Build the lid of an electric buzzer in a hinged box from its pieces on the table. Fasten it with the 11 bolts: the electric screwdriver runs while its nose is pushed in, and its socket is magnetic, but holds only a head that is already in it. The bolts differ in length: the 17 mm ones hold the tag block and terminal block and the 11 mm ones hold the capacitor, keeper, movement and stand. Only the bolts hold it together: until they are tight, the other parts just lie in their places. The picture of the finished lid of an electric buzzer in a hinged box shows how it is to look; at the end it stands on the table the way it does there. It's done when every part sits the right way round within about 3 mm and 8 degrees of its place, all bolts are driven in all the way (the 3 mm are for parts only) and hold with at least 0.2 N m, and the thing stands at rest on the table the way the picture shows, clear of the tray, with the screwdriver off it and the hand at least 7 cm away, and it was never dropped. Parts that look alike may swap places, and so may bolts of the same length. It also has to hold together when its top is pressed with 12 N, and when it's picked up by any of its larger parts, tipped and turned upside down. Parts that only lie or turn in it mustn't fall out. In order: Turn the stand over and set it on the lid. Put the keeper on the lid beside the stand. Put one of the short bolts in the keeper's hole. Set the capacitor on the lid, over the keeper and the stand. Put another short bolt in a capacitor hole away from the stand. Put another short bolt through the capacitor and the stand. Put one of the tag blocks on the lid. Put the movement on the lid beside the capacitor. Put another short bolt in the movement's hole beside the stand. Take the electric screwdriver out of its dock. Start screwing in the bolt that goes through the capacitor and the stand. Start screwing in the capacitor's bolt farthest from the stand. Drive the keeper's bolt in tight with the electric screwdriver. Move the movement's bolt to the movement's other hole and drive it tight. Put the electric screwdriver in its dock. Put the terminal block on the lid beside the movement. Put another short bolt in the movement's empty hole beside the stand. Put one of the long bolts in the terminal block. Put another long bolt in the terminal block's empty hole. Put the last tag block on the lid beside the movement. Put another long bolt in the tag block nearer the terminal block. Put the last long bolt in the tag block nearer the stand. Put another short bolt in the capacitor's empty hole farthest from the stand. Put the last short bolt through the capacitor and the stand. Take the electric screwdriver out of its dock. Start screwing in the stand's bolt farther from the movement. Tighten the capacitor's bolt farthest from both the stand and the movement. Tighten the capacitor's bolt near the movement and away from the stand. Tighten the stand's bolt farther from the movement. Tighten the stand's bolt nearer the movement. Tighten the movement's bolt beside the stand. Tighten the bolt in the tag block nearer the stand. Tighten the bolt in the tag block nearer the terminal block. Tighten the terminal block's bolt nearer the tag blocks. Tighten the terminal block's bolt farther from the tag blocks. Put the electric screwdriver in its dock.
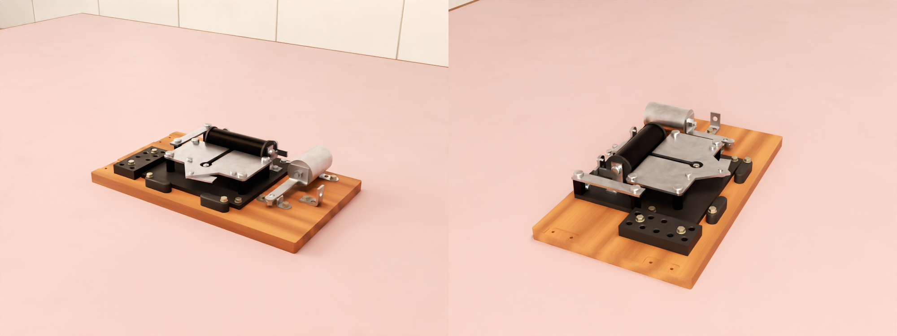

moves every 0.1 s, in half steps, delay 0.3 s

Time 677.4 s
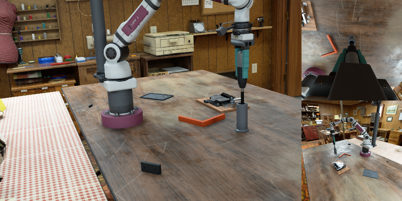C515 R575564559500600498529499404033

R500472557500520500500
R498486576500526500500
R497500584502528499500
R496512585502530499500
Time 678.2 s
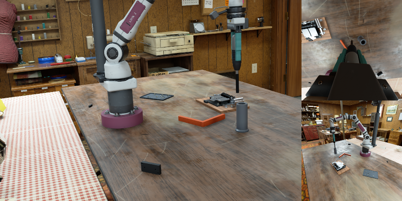C515 R574553579500600498505498400033

R491532576502532499500
R492534578501530502500
R496538580501530502500
R498540576502530499500
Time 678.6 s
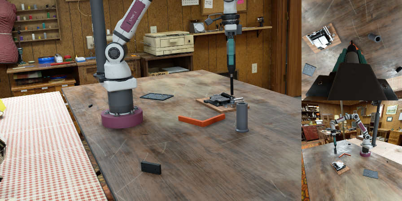C515 R573560597500600498482498402033

R497540567503528498500
R495536554503522500500
R494532542503516500500
R497524527502510499500
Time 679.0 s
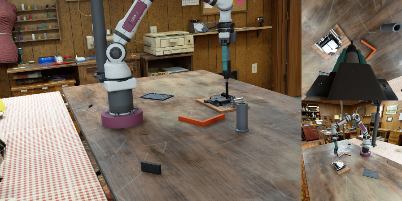C515 R573568613499600498460498408033

R499516513
R500508503500502500500
R500502500
hold
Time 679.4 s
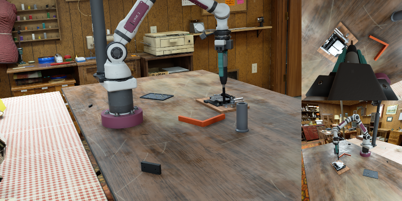C515 R572575623500600499449499414033

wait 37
R501496504
R499492513
R500492527
R504496546
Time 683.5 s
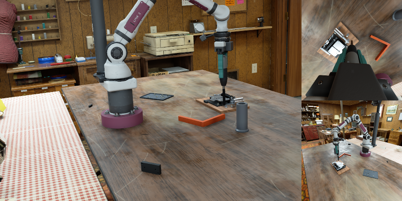C515 R572577623500600499448499415033

R507502550
R504506529
R500508510
R498506501
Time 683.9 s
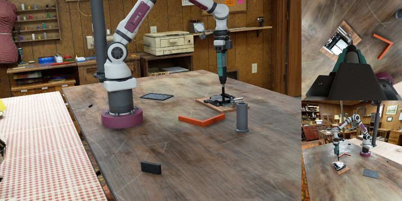C515 R572576629500600499448499415033

R499504498
R499504498
hold
R500500500
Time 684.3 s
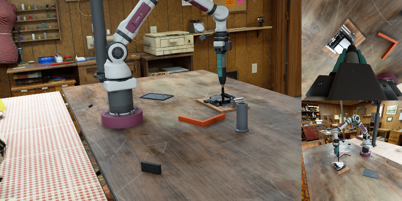C515 R573577633500600499448499415033

R502502499
R502504499
R502504499
R502506499
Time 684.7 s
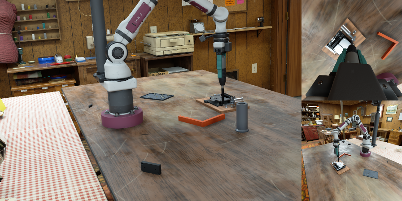C515 R572578633500600499448499415033

R500506500
R500506500
R498506501
hold
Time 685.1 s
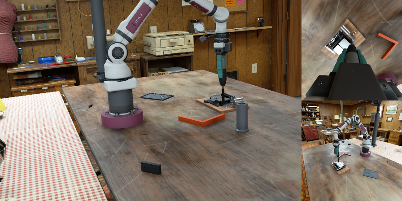C515 R573579633500600499448499415033

hold
hold
hold
hold
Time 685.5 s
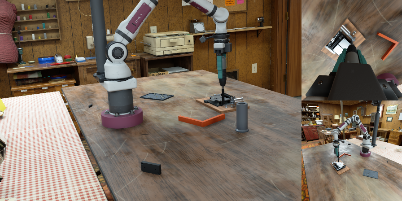C515 R573579633500600499448499415033

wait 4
R500504500
hold
R502506499
hold
R499506498
hold
R500506500
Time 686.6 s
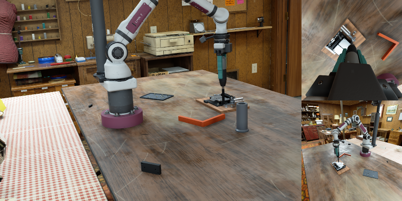C515 R573579633500600499448499415033

R500506500
hold
hold
R498504501
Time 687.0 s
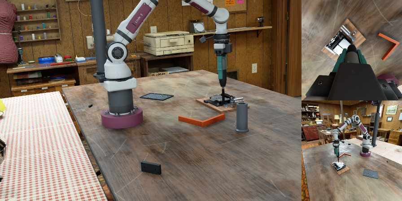C515 R573580633500600500448500415033

R498506501
hold
hold
hold
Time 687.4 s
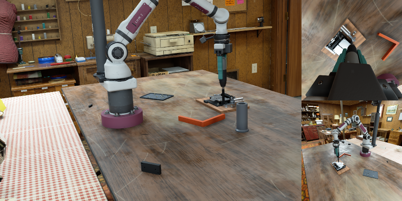C515 R573580633500600499448499415033

R500502500
R500498500
R500498500
hold
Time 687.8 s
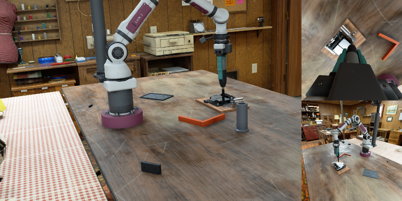C515 R573580633500600499448499415033

hold
hold
hold
hold
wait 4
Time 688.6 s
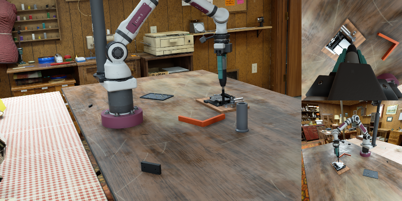C515 R573579633500600499448499415033

hold
hold
hold
hold
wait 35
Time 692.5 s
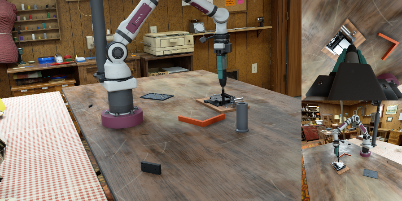C515 R573579633500600499448499415033

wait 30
R500498500
R498496501
R500494503
R501492502
R501490502
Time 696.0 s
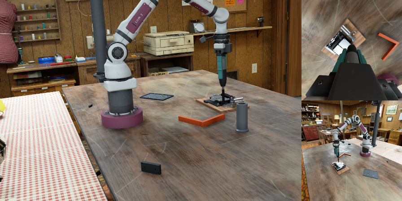C515 R573579633500600499448499415033

R502490499
R502482499
R503464500
R512452506
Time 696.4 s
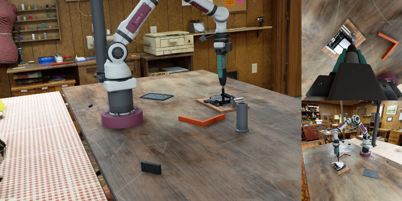C515 R573578633500600499448499415033

R529448513498500501500
R545460521
R555480527497500500500
R556504529
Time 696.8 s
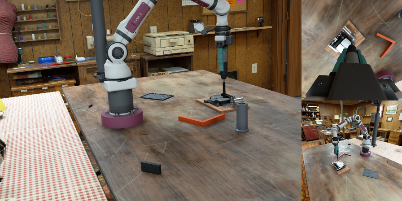C515 R575570634500600499448499415033

R555526527498500497500
R545538521
R529540516
R517534510
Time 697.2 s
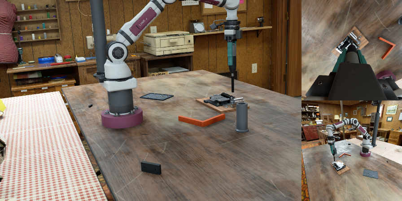C515 R586568639499600497448497415033

R509522506
R504510505
R501504502
hold
